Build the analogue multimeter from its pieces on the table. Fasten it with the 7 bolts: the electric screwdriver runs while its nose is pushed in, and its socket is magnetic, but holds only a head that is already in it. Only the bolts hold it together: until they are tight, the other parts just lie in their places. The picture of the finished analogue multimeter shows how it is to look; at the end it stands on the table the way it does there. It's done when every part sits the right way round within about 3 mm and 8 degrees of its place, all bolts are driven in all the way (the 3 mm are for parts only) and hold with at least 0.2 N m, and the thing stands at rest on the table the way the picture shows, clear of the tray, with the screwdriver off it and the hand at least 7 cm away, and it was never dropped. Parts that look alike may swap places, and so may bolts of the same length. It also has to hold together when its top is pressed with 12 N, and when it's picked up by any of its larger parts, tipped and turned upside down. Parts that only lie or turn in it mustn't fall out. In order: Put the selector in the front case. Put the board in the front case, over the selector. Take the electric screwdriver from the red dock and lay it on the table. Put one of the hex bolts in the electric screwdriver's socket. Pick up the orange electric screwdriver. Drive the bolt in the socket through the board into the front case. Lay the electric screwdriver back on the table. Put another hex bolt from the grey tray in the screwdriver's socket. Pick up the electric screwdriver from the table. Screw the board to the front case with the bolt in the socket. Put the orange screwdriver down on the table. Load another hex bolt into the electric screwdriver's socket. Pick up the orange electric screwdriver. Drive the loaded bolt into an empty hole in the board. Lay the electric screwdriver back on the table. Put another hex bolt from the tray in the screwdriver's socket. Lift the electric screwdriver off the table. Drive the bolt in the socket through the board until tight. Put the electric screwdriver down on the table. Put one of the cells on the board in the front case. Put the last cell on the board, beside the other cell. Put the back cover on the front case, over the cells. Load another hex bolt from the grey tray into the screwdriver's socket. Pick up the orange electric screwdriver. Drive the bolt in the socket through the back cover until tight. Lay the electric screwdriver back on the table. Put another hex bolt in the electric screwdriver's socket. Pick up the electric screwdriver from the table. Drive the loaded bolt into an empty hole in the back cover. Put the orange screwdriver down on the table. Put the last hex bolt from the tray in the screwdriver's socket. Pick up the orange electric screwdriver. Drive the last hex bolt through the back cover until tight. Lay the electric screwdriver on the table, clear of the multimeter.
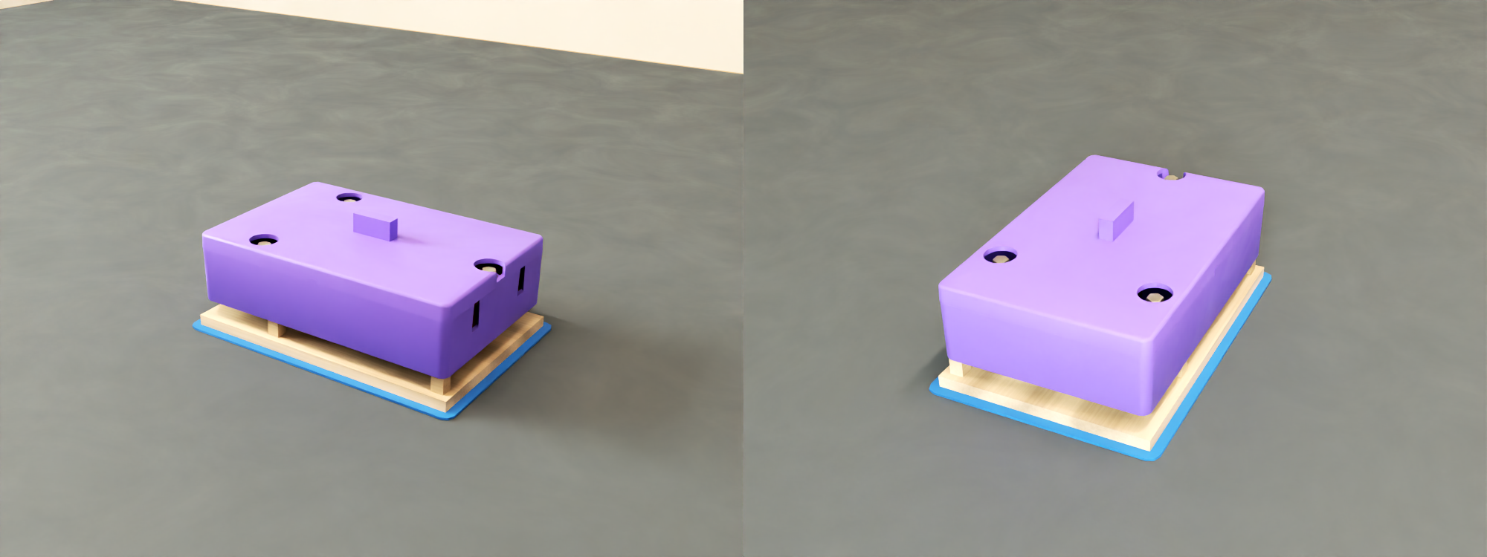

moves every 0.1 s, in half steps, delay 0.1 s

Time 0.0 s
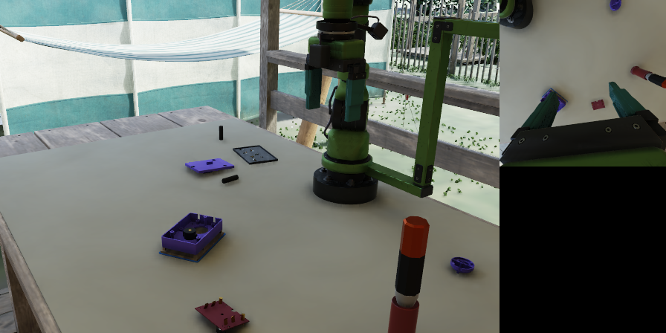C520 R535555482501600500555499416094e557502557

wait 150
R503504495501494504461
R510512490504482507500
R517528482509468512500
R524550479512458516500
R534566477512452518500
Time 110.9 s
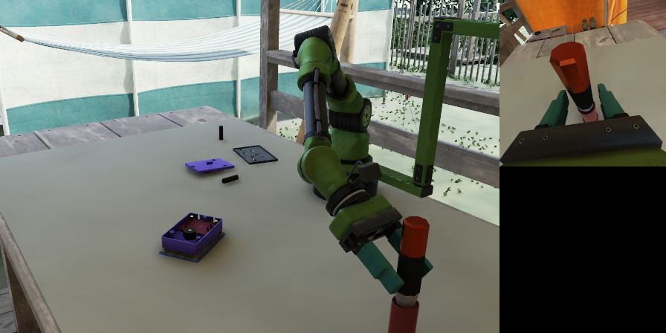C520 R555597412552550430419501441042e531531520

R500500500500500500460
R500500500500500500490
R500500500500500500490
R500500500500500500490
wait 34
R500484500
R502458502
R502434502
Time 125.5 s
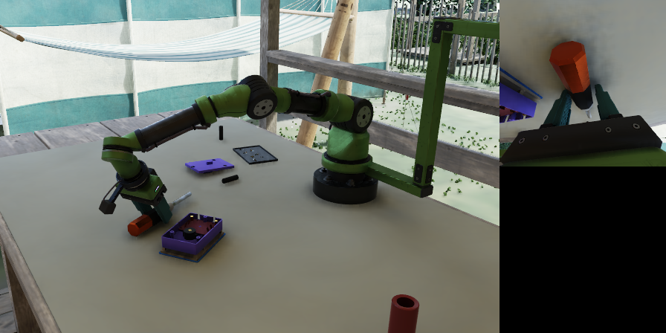C520 R444630529524587544412500547046e501558528

R498460500
R502452510496502499500
R509454525493504497540
R516460548491510498540
R525468568487516497540
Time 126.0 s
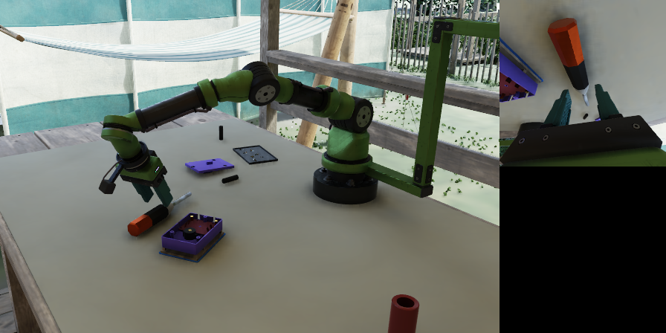C520 R445620533525588541413502549046e502551530

R530474586483520497540
R533476591484520499540
R530480592485520499532
R527486590486520501500
R529488590486520503500
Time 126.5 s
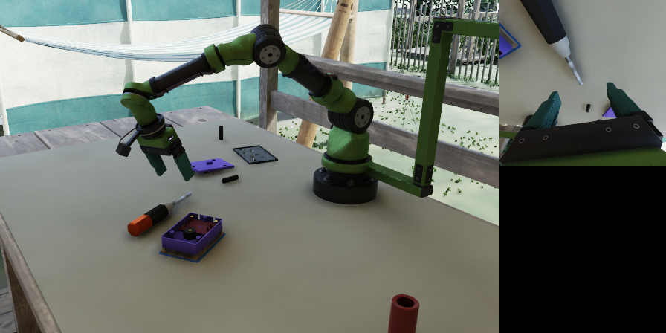C520 R453613556532592522423511563086e507533542

R531490590486520503500
R535494587489520504500
R539498586489520504500
R539496586489520506500
R539494586491520508500
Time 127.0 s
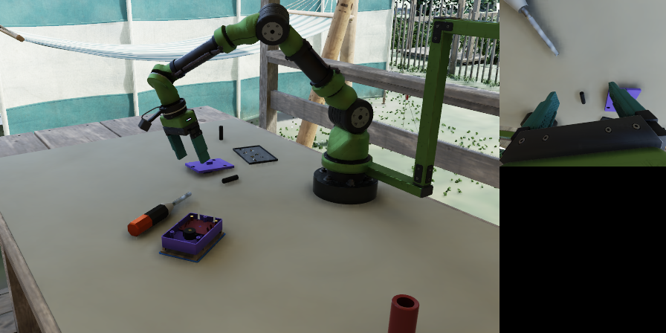C520 R462612580530595505435517574094e511522555

R542494585491520508500
R546496584491520508500
R548494584494522509500
R550492581496522509500
R550496581496520511500
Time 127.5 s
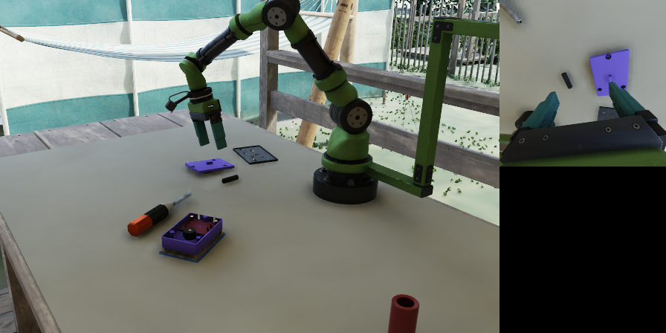C520 R475610605521598492451517586094e517515569

R550502583497520513500
R554504583499520513500
R558506580501520512500
R559506577503520514500
R559506576505520515500
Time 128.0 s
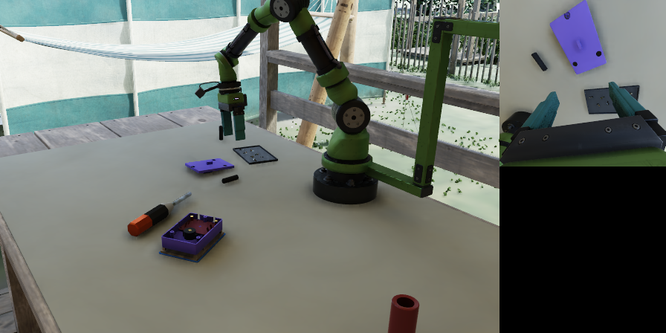C520 R488611624508599488465514592094e522512577

R560510571508520517500
R561512567510518516500
R551512557511512514500
R538512543510508510500
R521508524507506505500
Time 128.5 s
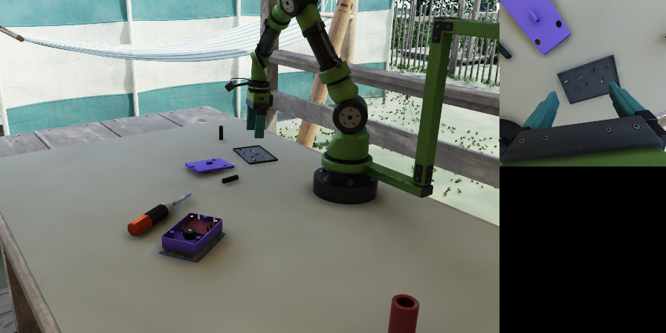C520 R503613642492600496478502597094e528510585

R508504509
hold
hold
hold
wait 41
R498492502500502500460
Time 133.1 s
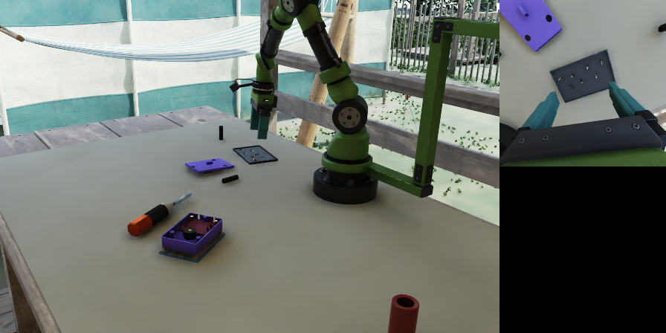C520 R505614644491600498480500598094e528510586

R498480509500506498460
R498492519501512494460
R498526527500518490460
R500552531502520489460e449536529
R503562524502518491460
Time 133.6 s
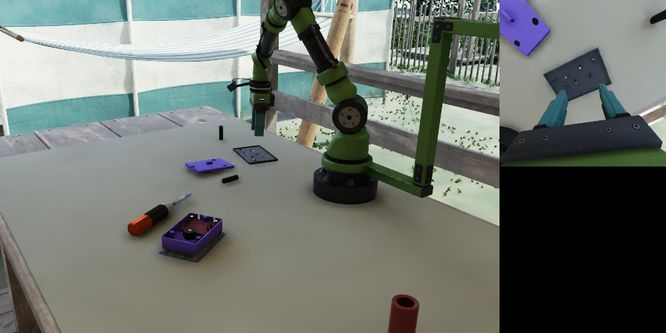C520 R504616649496600499490501600054e524512587

R503556514501512496460
R502544510502506498460
R499528506502502500460
R498512502500502500470
hold
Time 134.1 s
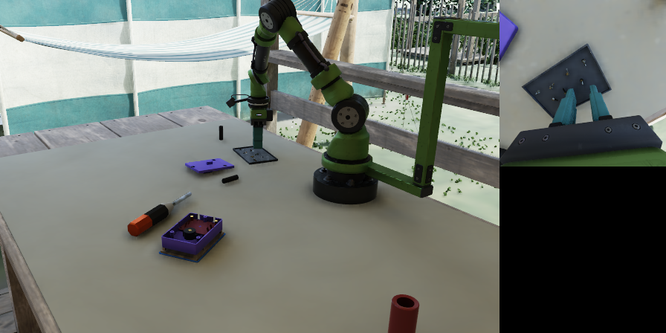C520 R505628652500600500498500600021e515520593

hold
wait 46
R500502500
R498504502500498500500
R497508505500496500500
R496510503500496500500
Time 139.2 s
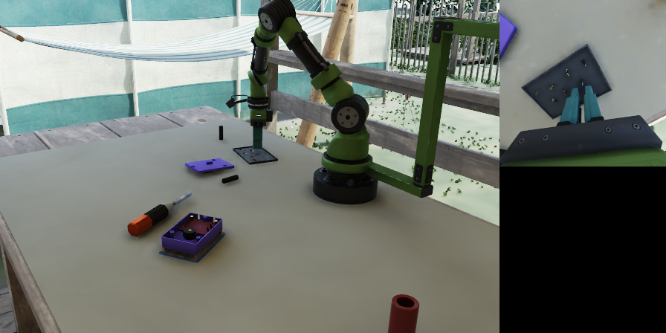C520 R505628652500600500498500600012e515520594

R496510501500496500500
R496510501
R498510500
R498510500
R500508500
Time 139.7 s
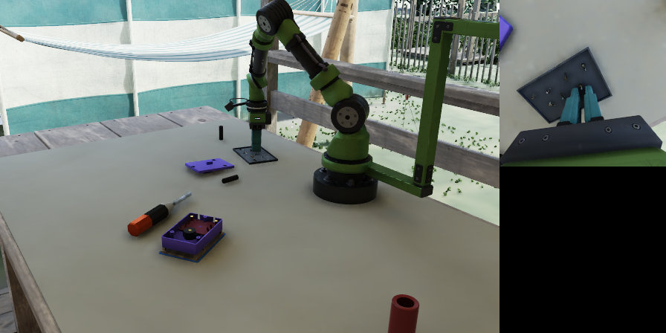C520 R504631652500600500495500600012e513522595

R500506500
R500500500
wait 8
R500500500500500500496
hold
R500500500500500500496
R500500500500500500497
